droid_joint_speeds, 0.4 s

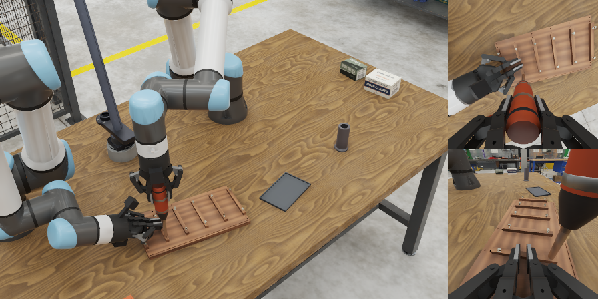R joints -12 22 155 166 26 77, 379 -128 42, 9 90 -43, 99 -10 0, 10. L joints 44 23 85 109 90 14, 426 -124 190, 1 0 -100, 50 86 1, 37. Camera 1312 -627 1140, -60 49 -63, 65 76 -2

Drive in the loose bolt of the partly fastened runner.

[0.00, 0.00, 0.00, 0.00, 0.00, 0.00, 0.88, 0.00, 0.00, 0.00, 0.00, 0.00, 0.00, 1.00]
